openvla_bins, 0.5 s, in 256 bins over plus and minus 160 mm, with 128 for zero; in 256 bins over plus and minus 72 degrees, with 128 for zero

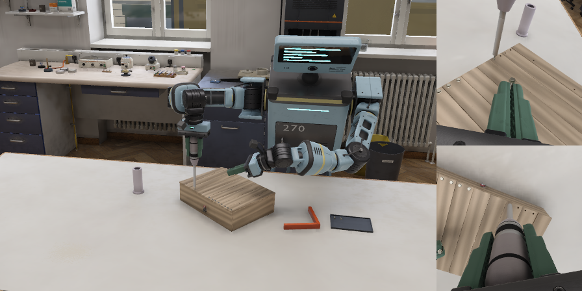R -89 28 1701, -1 94 34, -97 -10 23, 32. L 48 99 1723, -88 31 37, 25 -36 90, 2. Base. Camera 1643, 1 -93 -37

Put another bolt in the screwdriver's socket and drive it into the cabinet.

129 130 130 128 128 128 0 128 128 128 128 128 128 0 128 128 128
